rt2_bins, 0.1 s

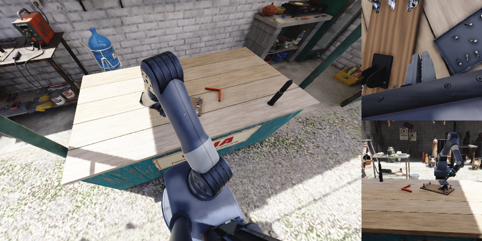R 512 15 832, 5 -65 -76, -98 11 -16, 5. Base. Camera 9 132 1469, 54 -18 -82, -31 -95 0

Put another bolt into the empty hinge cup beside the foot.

0 133 129 130 140 125 119 255 128 128 128
